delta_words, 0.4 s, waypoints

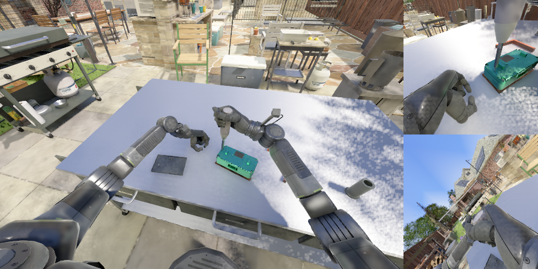R 27 329 413, -96 -9 -26, -24 -17 96, 0, tips 37 65 102, 19 34 74, 5 33 73, -9 28 70, -21 27 69. L 1 568 463, 36 87 -34, -69 0 -72, 1, tips 17 -35 106, 18 -59 108, 7 -43 74, -10 -40 66, -21 -39 60. Base. Head 14 41. Camera 598, -1 71 71, 100 1 0

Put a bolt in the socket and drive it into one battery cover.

R right 1 down 3 away 1 tipaway 0t497508495i501511480m500510482r499514478l499511477 L right 0 close 1t500500500i500500500m500500500r500500500l500500500 B500500500 E499500
